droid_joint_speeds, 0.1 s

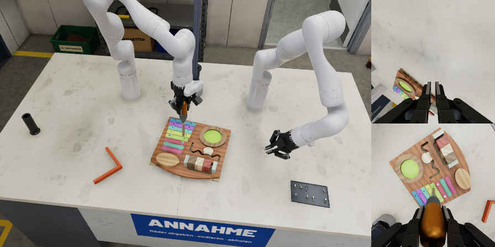R joints 11 31 -56 96 27 68 -23, 347 -15 228, 0 1 -100, 76 -65 -1, 34. L joints -19 40 10 105 -31 65 -70, 415 364 90, -18 -51 -84, 84 37 -40, 8. Camera 1191 87 1103, -65 -7 -75, -11 99 0

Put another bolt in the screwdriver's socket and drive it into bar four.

[0.00, 0.00, 0.00, 0.00, 0.00, 0.00, 0.00, 1.00, 0.19, -0.01, 0.20, -0.23, 0.06, -0.10, -0.66, 0.89]
